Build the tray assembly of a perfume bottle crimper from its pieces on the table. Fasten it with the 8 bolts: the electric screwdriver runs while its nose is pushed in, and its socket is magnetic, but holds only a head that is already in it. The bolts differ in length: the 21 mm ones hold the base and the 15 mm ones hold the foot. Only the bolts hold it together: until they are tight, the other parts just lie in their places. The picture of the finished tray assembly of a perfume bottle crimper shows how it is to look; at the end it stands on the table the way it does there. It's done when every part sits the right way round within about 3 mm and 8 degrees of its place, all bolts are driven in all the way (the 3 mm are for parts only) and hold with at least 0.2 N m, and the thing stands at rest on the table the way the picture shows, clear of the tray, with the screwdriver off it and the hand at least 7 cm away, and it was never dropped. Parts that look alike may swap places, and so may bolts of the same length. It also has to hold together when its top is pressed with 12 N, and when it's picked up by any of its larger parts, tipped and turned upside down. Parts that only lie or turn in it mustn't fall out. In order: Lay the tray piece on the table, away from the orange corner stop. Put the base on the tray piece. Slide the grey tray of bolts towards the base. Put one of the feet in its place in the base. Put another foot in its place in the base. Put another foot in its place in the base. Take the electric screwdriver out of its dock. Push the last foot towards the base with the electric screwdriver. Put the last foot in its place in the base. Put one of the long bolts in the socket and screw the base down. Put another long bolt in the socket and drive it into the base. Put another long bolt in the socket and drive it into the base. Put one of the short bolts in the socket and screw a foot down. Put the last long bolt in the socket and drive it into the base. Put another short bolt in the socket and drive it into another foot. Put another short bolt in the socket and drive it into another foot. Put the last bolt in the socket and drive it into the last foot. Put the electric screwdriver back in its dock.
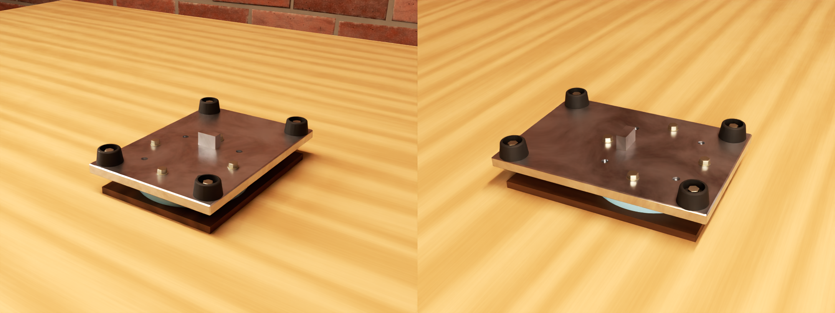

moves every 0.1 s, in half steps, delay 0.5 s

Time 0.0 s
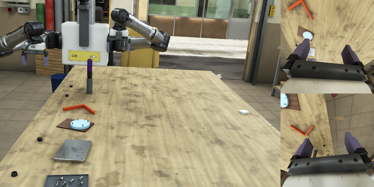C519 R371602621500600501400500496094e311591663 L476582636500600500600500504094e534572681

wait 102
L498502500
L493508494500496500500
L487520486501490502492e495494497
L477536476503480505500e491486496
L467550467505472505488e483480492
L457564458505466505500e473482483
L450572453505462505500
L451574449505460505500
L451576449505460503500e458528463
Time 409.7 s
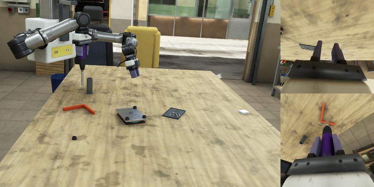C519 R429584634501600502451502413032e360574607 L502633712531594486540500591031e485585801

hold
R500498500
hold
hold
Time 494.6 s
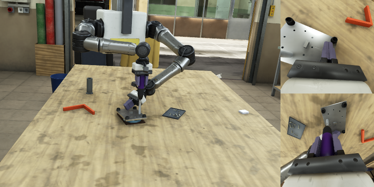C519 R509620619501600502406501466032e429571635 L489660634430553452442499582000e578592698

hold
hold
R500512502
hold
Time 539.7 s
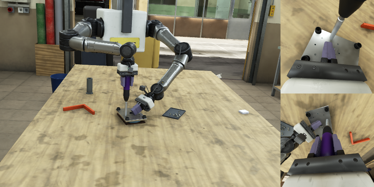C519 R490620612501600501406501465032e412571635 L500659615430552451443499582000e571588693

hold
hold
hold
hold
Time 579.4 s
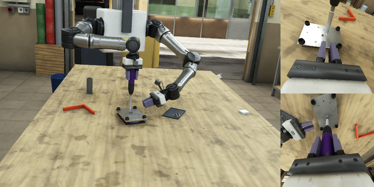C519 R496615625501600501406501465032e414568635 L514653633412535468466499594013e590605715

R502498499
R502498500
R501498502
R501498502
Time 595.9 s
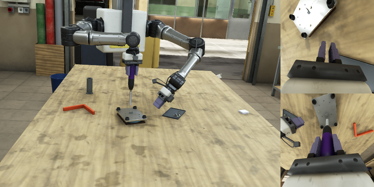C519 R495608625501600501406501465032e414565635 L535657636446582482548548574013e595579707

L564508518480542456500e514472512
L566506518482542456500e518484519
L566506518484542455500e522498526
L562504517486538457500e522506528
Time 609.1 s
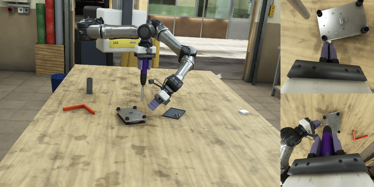C519 R511595605501600501406501465032e435558635 L520652613431568476484517597003e575598699

hold
hold
hold
hold
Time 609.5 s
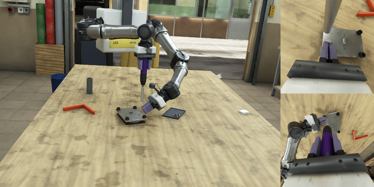C519 R510595605501600501406501465032e435558635 L512653608421554472466499594003e567603697

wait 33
R500502502
R499508504
R499518506
R500524508
R500526508
R500520506
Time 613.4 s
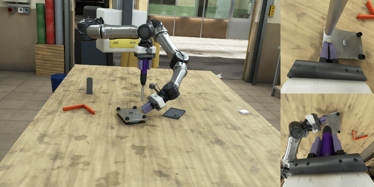C519 R511595605501600501406501465032e435558635 L512653608421554472466499594003e567603697

R499512504 L502498499
R500506502
R500504498
hold
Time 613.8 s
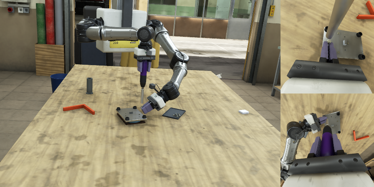C519 R510599606501600501406501465032e434560635 L512653608421554472466499594003e567603697

L498498500
R502500499
R502500500
R501502502
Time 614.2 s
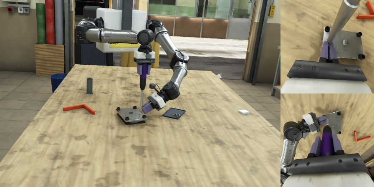C519 R510602607501600501406501465032e434561635 L513653608421554472465499594003e568603697

hold
R498500501
R498500501
R496500499
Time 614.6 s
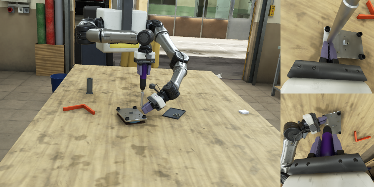C519 R511602607501600501406501465032e434561635 L512653608421554472465499594003e567603697

hold
R499502498
hold
R501502496
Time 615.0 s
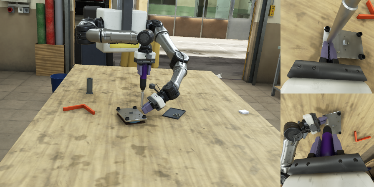C519 R510602607501600500406501465032e434561635 L512653608421555472466499594003e567603697

R502502499500508500500
R502502500500524500500
R500500502500534500500
R500500502500538500500
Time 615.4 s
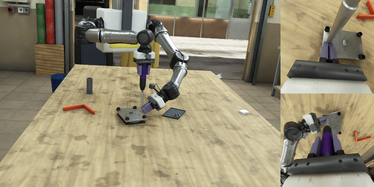C519 R510603607502600501406502465032e433562635 L512653608421555472466499594003e567603697

R500500500500538500500
R500500500500538500500
R500500500500538500500
R500498500500538500500
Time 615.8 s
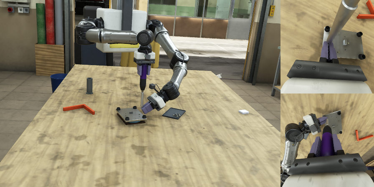C519 R510603607501600501403501476032e434562635 L512653608421555472466499594000e567603697

R500498500502538500500
R500500500500538500500
R500500500500536500500
R500500500500536500500
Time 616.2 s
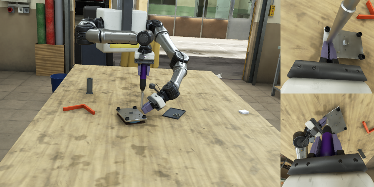C519 R510603608501600500400501504032e433562635 L512653608421554472466499594003e567603697

R500498498500538500500
R500498498500538500500
R500500500500538500500
R500500500500538500500
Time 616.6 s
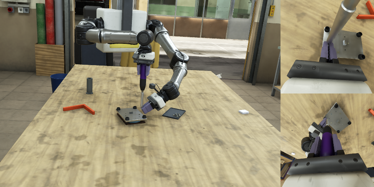C519 R510603608502600500405502531032e433562635 L512653608421554472466499594003e567603697

R500500500500538500500
R500498498500536500500
R500498498500536500500
R500496498500538500500e500492500
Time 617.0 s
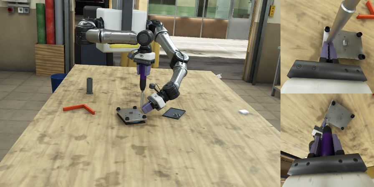C519 R510603608502600500417501556032e433562635 L512653608421554472465499594003e567603697

R500498500500538500500
R500498500500538500500
R500500498500538500500
R500498500500536500500 L500498500
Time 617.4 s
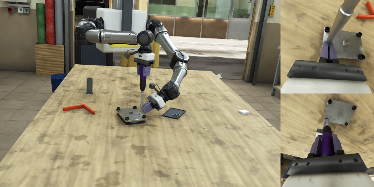C519 R510603608502600500436501577032e433562635 L512653608421554472466499594003e568603697

R500498500500528500500
hold
R500500498500504500500
hold
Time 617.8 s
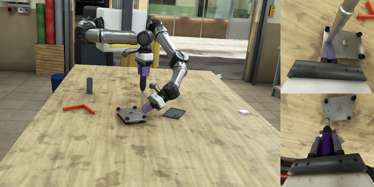C519 R510603608502600500460501592032e433562635 L512653608421554472466499594001e567602697

hold
hold
hold
hold
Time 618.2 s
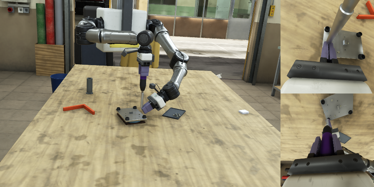C519 R510603608502600500475501597032e433562635 L512653608421554472465499594000e567602697

hold
hold
hold
R500500500498500500500
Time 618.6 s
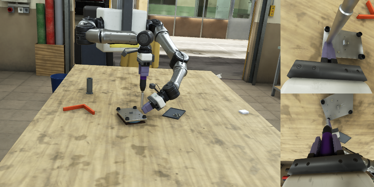C519 R510603608501600500475501597032e434562635 L512653608421554472465499594000e567602697

R500502500 L500500500500500500514
L500500500500500500513
R500502500
R500500498
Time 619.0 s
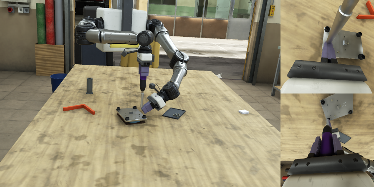C519 R510603608502600500475501597032e434562635 L512653608421554472465499594000e567602697

hold
hold
hold
hold
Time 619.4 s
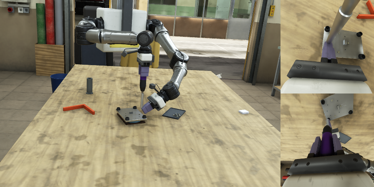C519 R510604608502600499475501597032e433562635 L512653608421555472466499594005e567602697

hold
R496496499500492500500
R491496496500478500500
R482494491500458500500
R474494489500438500500
R470500488500426500500
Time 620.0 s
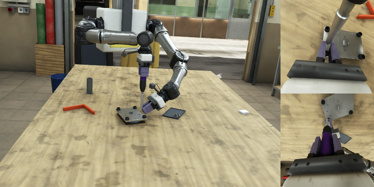C519 R510604608502600499475501597032e433562635 L512653608421554472465499594013e567602697

R470508486500420500500
R470516486500418500500
R470516488500416500500
R470518488500416500500
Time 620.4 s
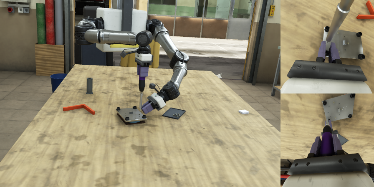C519 R508603607502600499454501589032e430562635 L512653608421554472465499594013e567602697

R472518489500416500500
R474518487500420502500
R476514488500424502500
R480510491500440500500
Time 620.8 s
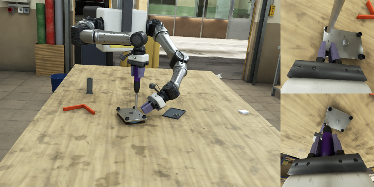C519 R501606604502600500413502549032e425563634 L512653608421554472465499594013e567602697

R485506494500460500500
R492502498500480500500
hold
R500498498500498500500
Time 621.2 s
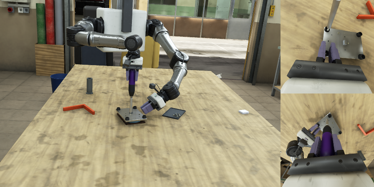C519 R495610601501600500400501491032e420565634 L512653608421554472465499594013e567602697

hold
hold
hold
hold
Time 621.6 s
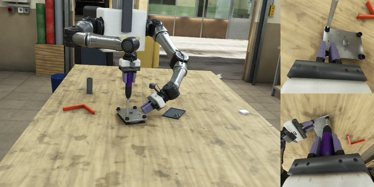C519 R493612600501600501406501466032e418566634 L512653608421554472465499594013e567602697

hold
hold
hold
hold
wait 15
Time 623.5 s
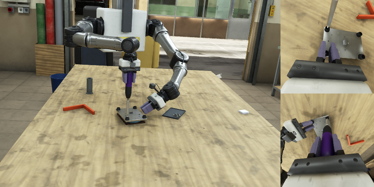C519 R493612600501600501406501465032e419566634 L512653608421554472465499594013e567602697

hold
hold
hold
hold
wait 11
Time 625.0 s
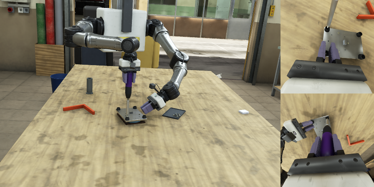C519 R493612600501600501406501465032e419566634 L512653608421554472465499594013e567602697

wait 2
R500502500
R500506498
R500508498
R500508500
R500508500
R500508500
R500506500
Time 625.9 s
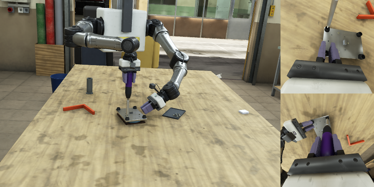C519 R493612600501600501406501465032e419566634 L512653608421554472465499594013e567602697

R500504500
R500504500
hold
R500500500
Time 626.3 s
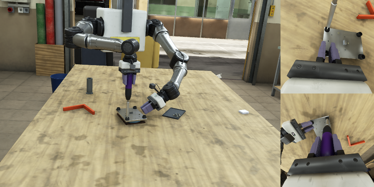C519 R493614600501600501406501465032e419567634 L512653608421554472465499594013e567602697

hold
hold
hold
hold
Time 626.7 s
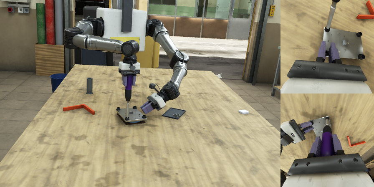C519 R493616600501600501406501465032e419568634 L512653608421554472465499594013e567602697

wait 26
L498500501
L494500509
L487500517500500500503
R500500502 L474502531
L458502535500500502495
L444502517
R498500501 L439506495500500502493
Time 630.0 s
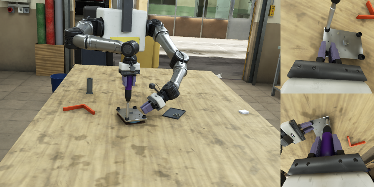C519 R493616600501600501406501465032e419568634 L512653609421554472466499594013e568602698

L454518487
R496502499 L477530492
R499500498 L494526499500500500497
L500518500500500500497
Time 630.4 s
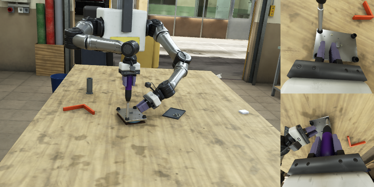C519 R493616600501600500406501465032e418568634 L504654614421554471465499594016e571604700

R501500496 L502512499
L500508500
R502502499
R504502501 L500506502500500500500
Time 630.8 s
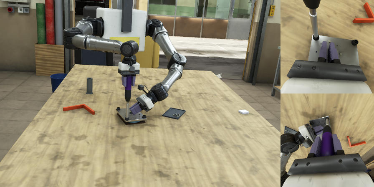C519 R492616600502600501406502465032e418568634 L497658613420553471465499594008e564607698

hold
R501502504
hold
R499502504
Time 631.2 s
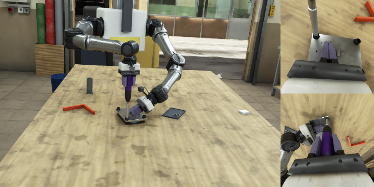C519 R492616600501600502406502465032e419568634 L498659612420553471465499594000e563607698

R498502501
R496502501
R496502499
R499502498
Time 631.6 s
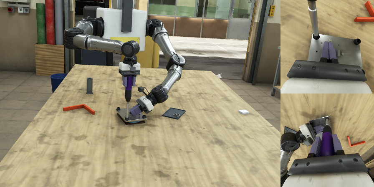C519 R493616600501600501406501465032e419568634 L498659612420553471465499594000e563608698

R501502496
hold
R502502499
R504502499
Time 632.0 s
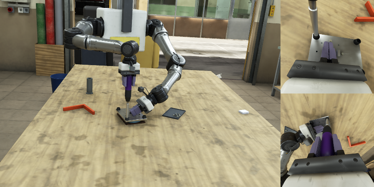C519 R492616600501600501406502465032e418568634 L498659612420553471465499594000e563608698

R502502500
hold
R500502502
R500502502
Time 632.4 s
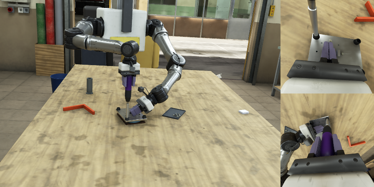C519 R493616600501600502406502465032e419568634 L498659612420553471465499594000e563608698

R500504502
R500506500
R500508500
R500508502
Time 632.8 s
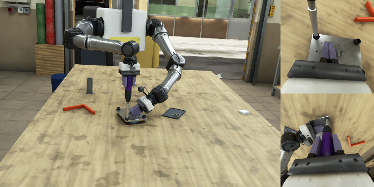C519 R493616600501600501406501465032e419568634 L498659612420553471465499594000e563608698

R500508502
R500510502
R500510500
R500510502
